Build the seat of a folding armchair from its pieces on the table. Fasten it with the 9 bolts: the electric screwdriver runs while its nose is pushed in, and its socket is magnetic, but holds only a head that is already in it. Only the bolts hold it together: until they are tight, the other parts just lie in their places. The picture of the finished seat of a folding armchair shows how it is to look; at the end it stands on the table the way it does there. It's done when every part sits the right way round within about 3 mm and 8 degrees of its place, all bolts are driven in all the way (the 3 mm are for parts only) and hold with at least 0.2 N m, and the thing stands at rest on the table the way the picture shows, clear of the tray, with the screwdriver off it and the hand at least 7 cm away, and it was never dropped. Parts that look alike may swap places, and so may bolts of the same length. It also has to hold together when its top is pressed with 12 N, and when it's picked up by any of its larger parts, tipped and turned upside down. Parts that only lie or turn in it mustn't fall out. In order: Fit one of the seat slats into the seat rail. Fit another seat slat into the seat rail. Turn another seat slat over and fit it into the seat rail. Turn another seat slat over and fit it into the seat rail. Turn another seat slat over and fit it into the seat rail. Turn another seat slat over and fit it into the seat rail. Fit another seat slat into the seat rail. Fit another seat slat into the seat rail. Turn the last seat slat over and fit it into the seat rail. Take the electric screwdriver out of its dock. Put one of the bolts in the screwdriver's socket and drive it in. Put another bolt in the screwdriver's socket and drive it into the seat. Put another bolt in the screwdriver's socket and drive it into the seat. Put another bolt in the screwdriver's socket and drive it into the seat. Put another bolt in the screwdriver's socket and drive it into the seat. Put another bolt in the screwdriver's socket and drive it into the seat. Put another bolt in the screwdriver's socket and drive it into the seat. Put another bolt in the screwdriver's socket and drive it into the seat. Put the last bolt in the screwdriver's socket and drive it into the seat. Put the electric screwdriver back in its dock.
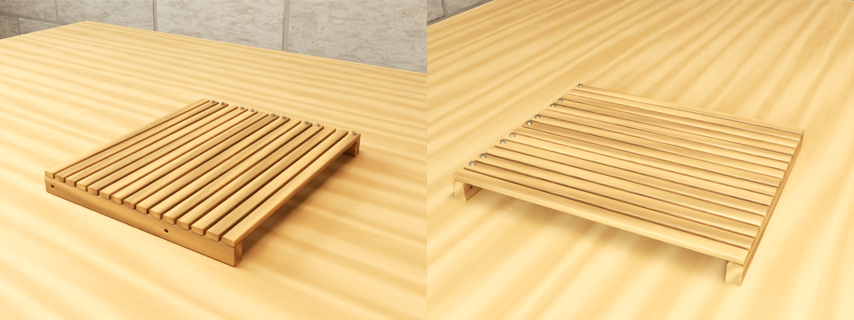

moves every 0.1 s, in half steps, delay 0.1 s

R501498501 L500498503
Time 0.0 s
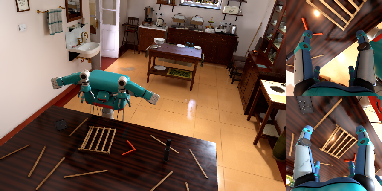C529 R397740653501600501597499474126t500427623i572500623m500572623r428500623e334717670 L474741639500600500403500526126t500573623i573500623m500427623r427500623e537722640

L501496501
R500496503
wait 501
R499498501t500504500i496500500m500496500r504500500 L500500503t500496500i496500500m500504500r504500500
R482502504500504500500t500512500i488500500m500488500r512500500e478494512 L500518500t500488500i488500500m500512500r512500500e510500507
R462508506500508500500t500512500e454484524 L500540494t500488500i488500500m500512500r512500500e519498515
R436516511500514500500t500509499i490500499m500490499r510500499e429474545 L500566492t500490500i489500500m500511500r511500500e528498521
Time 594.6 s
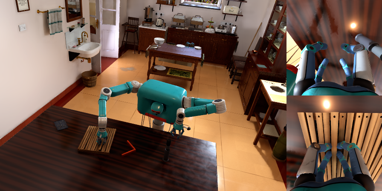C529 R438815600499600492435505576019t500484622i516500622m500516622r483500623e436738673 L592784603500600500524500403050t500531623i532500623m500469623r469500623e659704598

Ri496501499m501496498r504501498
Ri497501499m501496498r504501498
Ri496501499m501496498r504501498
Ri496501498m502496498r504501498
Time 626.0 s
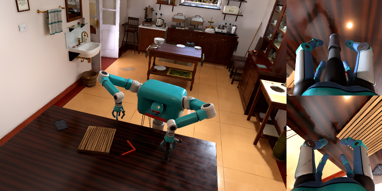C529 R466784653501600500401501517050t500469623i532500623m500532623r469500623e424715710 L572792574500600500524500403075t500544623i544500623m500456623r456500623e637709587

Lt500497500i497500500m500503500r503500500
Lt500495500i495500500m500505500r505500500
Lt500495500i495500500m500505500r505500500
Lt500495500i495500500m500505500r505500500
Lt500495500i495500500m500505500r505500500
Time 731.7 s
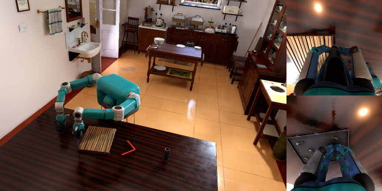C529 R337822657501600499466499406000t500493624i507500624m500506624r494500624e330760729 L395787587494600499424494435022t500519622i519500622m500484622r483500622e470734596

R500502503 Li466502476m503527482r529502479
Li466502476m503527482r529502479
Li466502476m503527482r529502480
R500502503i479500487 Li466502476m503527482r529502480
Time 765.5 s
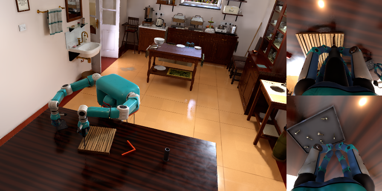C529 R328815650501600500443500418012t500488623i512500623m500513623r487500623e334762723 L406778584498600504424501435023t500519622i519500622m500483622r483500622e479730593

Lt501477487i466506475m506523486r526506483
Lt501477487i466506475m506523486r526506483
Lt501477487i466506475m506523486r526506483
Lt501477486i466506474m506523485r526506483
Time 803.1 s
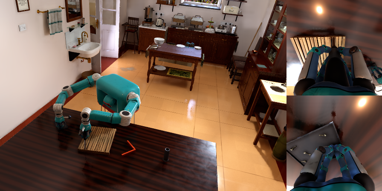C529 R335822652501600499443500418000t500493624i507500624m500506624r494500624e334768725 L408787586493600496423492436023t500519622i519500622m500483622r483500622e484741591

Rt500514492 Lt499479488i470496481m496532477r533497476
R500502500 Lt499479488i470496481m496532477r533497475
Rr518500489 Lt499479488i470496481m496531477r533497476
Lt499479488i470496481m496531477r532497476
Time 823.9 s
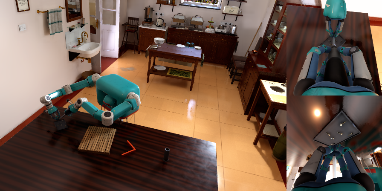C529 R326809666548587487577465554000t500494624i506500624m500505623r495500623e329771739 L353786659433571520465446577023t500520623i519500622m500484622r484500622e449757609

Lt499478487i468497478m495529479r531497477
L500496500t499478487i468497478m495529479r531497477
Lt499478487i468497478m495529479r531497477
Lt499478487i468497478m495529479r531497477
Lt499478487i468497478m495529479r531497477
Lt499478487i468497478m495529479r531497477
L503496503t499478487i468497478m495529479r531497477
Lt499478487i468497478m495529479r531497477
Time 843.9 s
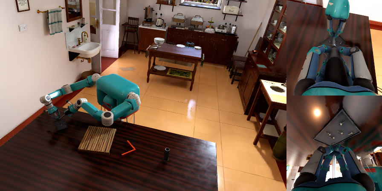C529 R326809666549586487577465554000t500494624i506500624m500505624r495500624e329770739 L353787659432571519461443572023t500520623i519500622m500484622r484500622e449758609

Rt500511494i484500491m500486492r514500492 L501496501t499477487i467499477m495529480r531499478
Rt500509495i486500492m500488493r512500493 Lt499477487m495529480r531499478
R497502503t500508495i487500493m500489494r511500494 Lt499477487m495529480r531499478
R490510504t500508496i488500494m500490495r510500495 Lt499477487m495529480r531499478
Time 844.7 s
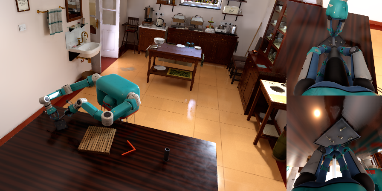C529 R323812667549586487577465554000t500493624i507500625m500505624r494500624e329771739 L353787659432571520461443572023t500520623i519500622m500484622r484500622e449758609

R487512507t500507497 Lt499477487m495529480
Rm500493496r507500496 Lt499477487m495529480
Ri490500495 Lt499477487m495528480
Lt499477487m495528480
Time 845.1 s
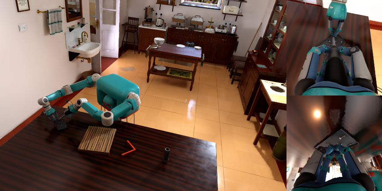C529 R320815668549586487577465554000t500493624i507500625m500506624r494500624e329771738 L353787659432571520461443572023t500520623i519500622m500484622r484500622e449758609

Lt499477487m495529480
Lt499477487m495529480
Lt499477487m495528480
Lt499477487m495528480
Lt499477487m495528480
Lt499477487m495528480
Lt499477487m495528480
Lt499477487m495528480
Lt499477487m495528480
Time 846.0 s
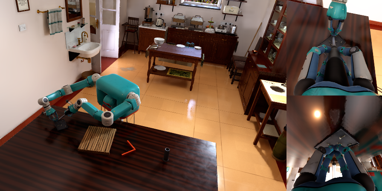C529 R320815668548587487577465554000t500493625i507500625m500506624r494500624e329771738 L353787659432571520461443572023t500520623i519500622m500484622r484500622e449758609

Lt499477487m495528480
Lt499477487m495528480
Lt499477487m495528480
Lt499477487m495528480
Lt499477487m495528480
Lt499477487m495528480
Lt499477487m495528480
Lt499477487m495528480
Lt499477487m495528480
Lt499477487m495528480
Lt499477487m495528480
Lt499477487m495528480
Lt499477487m495528480
Lt499477487m495528480
Lt499477487m495528480
Lt499477487m495528480
Lt499477487m495528480
Lt499477487m495528480
Lt499477487m495528480
Lt499477487m495528480
Lt499477487m495528480
Lt499477487m495528480
Lt499477487m495528480
Lt499477487m495528480
Lt499477487m495528480
Lt499477487m495528480
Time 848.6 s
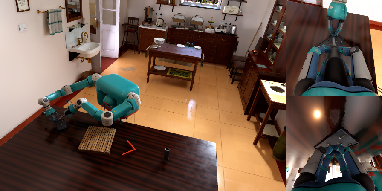C529 R320815668548587487577465554000t500493625i507500625m500506624r494500624e329771738 L353787659432571520461443572023t500520623i519500622m500484622r484500622e449758609

Lt499477487m495528480
Lt499477487m495528480
Lt499477487m495528480
Lt499477487m495528480
Lt499477487m495528480
Lt499477487m495528480
Lt499477487m495528480
Lt499477487m495528480
Lt499477487m495528480
Lt499477487m495528480
Lt499477487m495528480
Lt499477487m495528480
Lt499477487m495528480
Lt499477487m495528480
Lt499477487m495528480
Lt499477487m495528480
Lt499477487m495528480
Lt499477487m495528480
Lt499477487m495528480
Lt499477487m495528480
Lt499477487m495528480
Lt499477487m495528480
Lt499477487m495528480
Lt499477487m495528480
Lt499477487m495528480
Lt499477487m495528480
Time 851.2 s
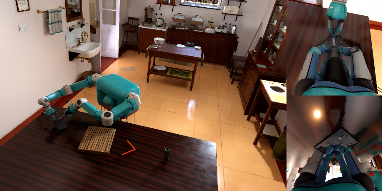C529 R320815668548587487577465554000t500493625i507500625m500506624r494500624e329771738 L353787659432571520461443572023t500520623i519500622m500484622r484500622e449758609

Lt499477487m495528480
Lt499477487m495528480
Lt499477487m495528480
Lt499477487m495528480
Lt499477487m495528480
Lt499477487m495528480
Lt499477487m495528480
Lt499477487m495528480
Lt499477487m495528480
R503496500504508499500t500505497i492500496m500494497r506500497 L507494493503496497500t499477487m495528480
R503496500513522499500t500501498i497500497m500499498r501500498 L518492478507490490500t499477487m495528480
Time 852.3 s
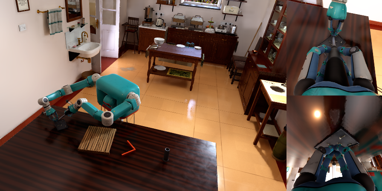C529 R320815668548587487577465553000t500493625i507500625m500506624r494500624e329771738 L353787659432571520460442572023t500520623i519500622m500484622r484500622e449758609

R506496500523542501500t500496498i503500498m500505499r495500499 L534490457512480483500t499477487m495528480
R508496500534560501500t500495499i505500498m500507499r494500499 L550486442519472476500t499477487m495528480
R511496500540572498500 L557484429522466474500t499477487m495528480
R511494500540578498500i503500500 L560486424522462471500t499477487m495528480
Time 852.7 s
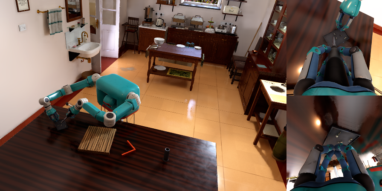C529 R321815667544589488589457515008t500489623i510500623m500510623r490500623e329772739 L361785649440578517441442557023t500520623i519500622m500484622r484500622e454756605

R510496502538582500500 L560488421521460469500t499477487m495528480
R510496502537582501500e494496508 L562488423518460469500t499477487m495528480
R511496500537582501500 L562488423516458471500t499477487m495528480
R510496499537582501500 L560486424515458472500t499477487m495528480
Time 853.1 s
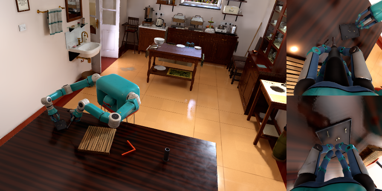C529 R323815667538592489578462450012t500488623i512500623m500513623r488500623e329772741 L375784631454588513417452527023t500520623i519500622m500484622r484500622e463753598

R510496499534584501500 L560488424512456472500t499477487m495528480
R511496500531584501500 L562488425511456473500t499477487m495528480
R510496502530586502500 L562486425509454472500t499477487m495528481
R510496502530586502500 L559484425508454473500t499477487m495528481
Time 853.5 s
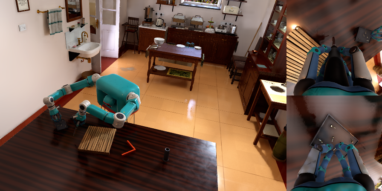C529 R325815667531595491532481407012t500488623i512500623m500513623r488500623e328772741 L388782615468594509405469492023t500520623i519500622m500484622r484500622e472749594

R510496502527586502500 L557486424506454475500t499477487m495528480
R511496500525586504500 L559486422504454475500t499477487m495528480
R511494500524586505500e499498499 L556486425501454475500t499477486m495528480
R511496500523588503500 L554486429498454477500t499477486m495528480
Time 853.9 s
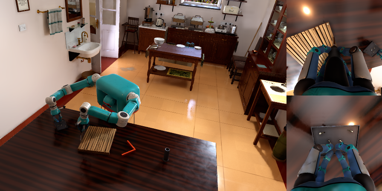C529 R327815667524597493469501405012t500488623i512500623m500513623r488500623e329772741 L401780597485599505410488458022t500520623i519500622m500484622r484500622e479744592

R510496502520588503500 L548488441498462480500t499477487m495528481
R511496500518588505500 L538490456498472486500t499477487m495528481
R511496500518588505500 L523494475497484491500t499477487m495528481
R511496500517588506500 L510494490t499477486m495528480
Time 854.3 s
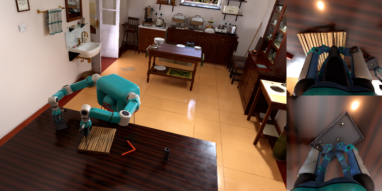C529 R329815667517598495417511445012t500488623i512500623m500513623r488500623e329773741 L411779586497600502423499436022t500520623i519500622m500484622r484500622e482741591

R511496500514588506500 L503494500500498500500t499477486m495528480
R513496502513590507500 Lt499477486m495528480
R511494500511590506500e503504494 L501496501t499477486m495528480
R510494499510590507500e500494494 Lt499477487m495528481
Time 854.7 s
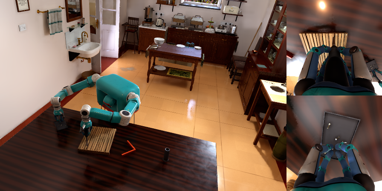C529 R331815667510599497401510509012t500488623i512500623m500513623r488500623e330775740 L411778585497600502424499435022t500520623i519500622m500484622r484500622e483741591

R510494502508588509500e497488497 Lt499477487m495528481
R510496502505584509500 Lt499477486m495528480
R508496500504572507500 Lt499477486m495528480
R508498500503554506500 Lt499477486m495528480
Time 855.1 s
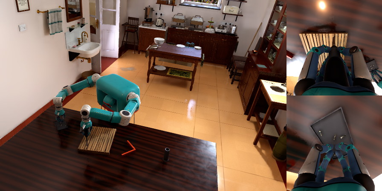C529 R332814667503600499425503567012t500488623i512500623m500513623r488500623e330774739 L411778585497600502424499435022t500520623i519500622m500484622r484500622e483741591

R506498500501534504500 Lt499477487m495528481
Lt499477487m495528481
Lt499477486i467501476m495528480r530501478
Lt499477486i467501476m495528480r530501478
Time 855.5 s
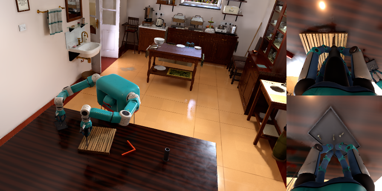C529 R333814667500600500441501581012t500488623i512500623m500513623r488500623e331775738 L411778585497600502424499435022t500520623i519500622m500484622r484500622e483741591

Lt499477487m495528481
Lt499477487m495528481
Lt499477487m495528481
Lt499477486i467501476m495528480r530501478
Lt499477486i467501476m495528480r530501478
Lt499477487m495528481
Lt499477487m495528481
Lt499477487m495528481
Lt499477487m495528481
Lt499477486i467501476m495528480r530501478
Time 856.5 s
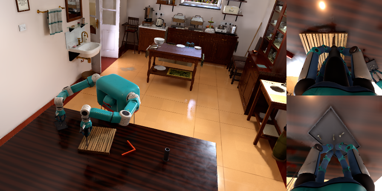C529 R333814667500600500441501580012t500488623i512500623m500513623r488500623e331775738 L411778585497600502424499435022t500520623i519500622m500484622r484500622e483741591

Lt499477486i467501476m495528480r530501478
Lt499477486i467501476m495528481r530501478
Lt499477486i467501476m495528481r530501478
Lt499477486i467501476m495528481r530501478
Lt499477486i467501476m495528481r530501478
Lt499477486i467501476m495528481r530501478
Lt499477486i467501476m495528481r530501478
Lt499477486i467501476m495527481r530501478
Lt499477486i467501476m495527481r530501478
Lt499477486i467501476m495527481r530501478
Lt499477486i467501476m495528481r530501478
Lt499477486i467501476m495527481r530501478
Lt499477486i467501476m495527481r530501478
Lt499477486i467501476m495527481r530501478
Lt499477486i467501476m495527481r530501478
Lt499477486i467501476m495527481r530501478
Lt499477486i467501476m495527481r530501478
Lt499477486i467501476m495527481r530501478
Lt499477486i467501476m495527481r530501478
L503500494t499477486i467501476m495527481r530501478
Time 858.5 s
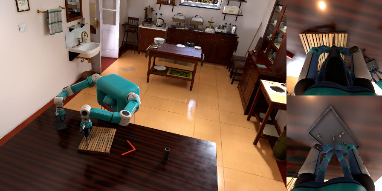C529 R333814667500600500441501580012t500488623i512500623m500513623r488500623e331775738 L411778585497600502424499435022t500520623i519500622m500484622r484500622e483741591

L506506486t499477486i467501476m495527481r530501478
L506510489t499477486i467501476m495527481r530501478
L504508499t499477486i467501476m495527481r530501478
L501502504t499477486i467501476m495527481r530501478
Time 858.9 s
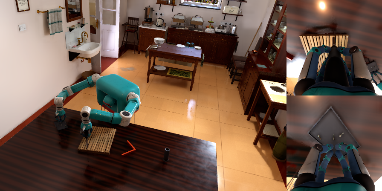C529 R333814666500600500441501580012t500488623i512500623m500513623r488500623e331775738 L412781583497600502424499435022t500520623i519500622m500484622r484500622e483742591

L501500504t499477486i467501476m495527481r530501478
Lt499477486i467501476m495527481r530501478
Lt499477486i467501476m495527481r530501478
Lt499477486i467501476m495527481r530501478
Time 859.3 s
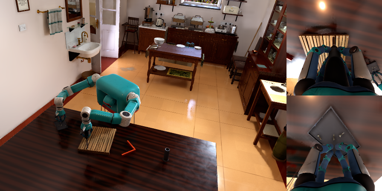C529 R333814667500600500441501580012t500488623i512500623m500513623r488500623e331775738 L412782583497600502424499435022t500520623i519500622m500484622r484500622e484742591

Lt499477487i467501476m496527481r530501479
Lt499477487i467501476m496527481r530501479
Lt499477486i467501476m496527481r530501478
Lt499477486i467501476m496527481r530501478
Lt499477487i467501476m496527482r530501479
Lt499477487i467501476m496527482r530501479
Lt499477487i467501476m496527482r530501479
Lt499477486i467501475m496527481r530501478
Lt499477486i467501475m496527481r530501478
Lt499477487i467501476m496527482r530502479
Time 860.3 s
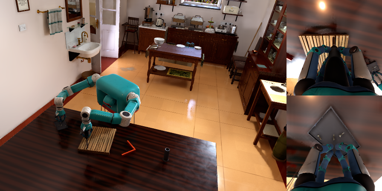C529 R333814667500600500441501580012t500488623i512500623m500513623r488500623e331775738 L412782583497600502424499435022t500520623i519500622m500484622r484500622e484742591

Lt499477487i467501476m496527482r530502479
Lt499477486i467501476m496527481r530502478
Lt499477486i467502476m496527481r530502478
Lt499477487i467502476m496527482r530502479
Lt499477487i467502476m496527482r530502479
Lt499477487i467502476m496527482r530502479
Lt499477487i467502476m496527482r530502479
Lt499477487i467502476m496527482r530502479
L501498501t499477487i467502476m496527482r530502479
Lt499477487i467502476m496527482r530502479
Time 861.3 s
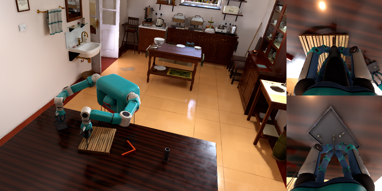C529 R333814667500600500441501580012t500488623i512500623m500513623r488500623e331775738 L412782583497600502424499435022t500520623i519500622m500484622r484500622e484742591

L503498503t499477487i467502476m496527482r530502479
L501498504i467502476m496527482r530502479
L501500501i467502476m496527482r530502479
Li467502476m496527482r530502479
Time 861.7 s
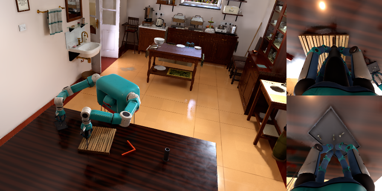C529 R333814667500600500441501580012t500488623i512500623m500513623r488500623e331775738 L412782583497600502424499435022t500520623i519500622m500484622r484500622e484742591

L501498501i467502476m496527482r530502479
L503498503i467502476m496527482r530502479
L503500503i467502476m496527482r530502479
L501500501i467502476m496527482r530502479
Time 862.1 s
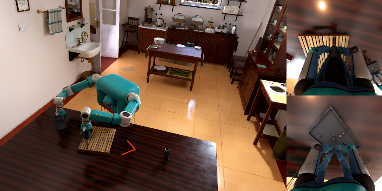C529 R333814667500600500441501580012t500488623i512500623m500513623r488500623e331775738 L412783583497600502424499435022t500520623i519500622m500484622r484500622e484743591

L500502500t499477487i467502476m496527482r530502479
Lt499477487i467502476m496527482r530502479
L501502501i467502476m496527482r530502479
Li467502476m496527482r530502479
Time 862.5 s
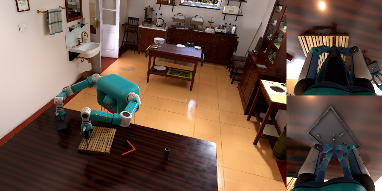C529 R333814667500600500441501580012t500488623i512500623m500513623r488500623e331775738 L412783583497600502424499435022t500520623i519500622m500484622r484500622e484743591

Li467502476m496527482r530502479
Li467502476m496527482r530502479
Li467502476m496527482r530502479
Li467502476m496527482r530502479
Li467502476m496527482r530502479
L501496499i467502476m496527482r530502479
L501490499i467502476m496527482r530502479
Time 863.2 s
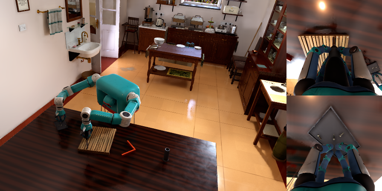C529 R333814667500600500441501580012t500488623i512500623m500513623r488500623e331775738 L412783583497600502424499435022t500520623i519500622m500484622r484500622e484743591

L501488499i467502476m496527482r530502479
Li467502476m496527482r530502479
Li467502476m496527482r530502479
Li467502476m496527482r530502479
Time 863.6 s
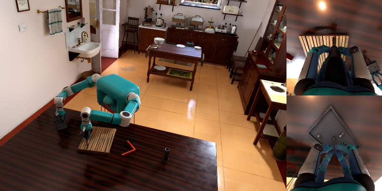C529 R333814667500600500441501580012t500488623i512500623m500513623r488500623e331775738 L412782583498600502424499435022t500520623i519500622m500484622r484500622e484742591

Lt499477486i467502476m496527482r530502479
Lt499477486i467502476m496527482r530502479
Li467502476m496527482r530502479
Li467502476m496527482r530502479
Li467502476m496527482r530502479
Li467502476m496527482r530502479
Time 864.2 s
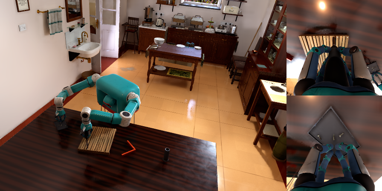C529 R333814667500600500441501580012t500488623i512500623m500513623r488500623e331775738 L412782583497600502424499435022t500520623i519500622m500484622r484500622e484742591

Li467502476m496527482r530502479
Li467502476m496527482r530502479
Li467502476m496527482r530502479
Li467502476m496527482r530502479
Li467502476m496527482r530502479
Li467502476m496527482r530502479
Li467502476m496527482r530502479
Li467502476m496527482r530502479
Li467502476m496527482r530502479
Li467502476m496527482r530502479
Li467502476m496527482r530502479
Li467502476m496527482r530502479
Li467502476m496527482r530502479
Lt499477486i467502476m496527482r530502479
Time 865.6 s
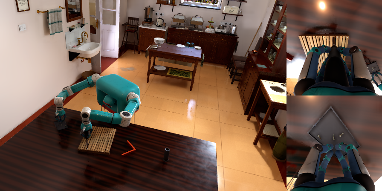C529 R333814667500600500441501580012t500488623i512500623m500513623r488500623e331775738 L412782583497600502424499435022t500520623i519500622m500484622r484500622e484742591

Lt499477486i467502476m496527482r530502479
Lt499477486i467502476m496527482r530502479
Lt499477486i467502476m496527482r530502479
L501494504t499477486i467502476m496527482r530503479
L500494506t499477486i467502476m496527482r530503479
L501496504t499477486i467502476m496527482r530503479
L501498504t499477486i467502476m496527482r530503479
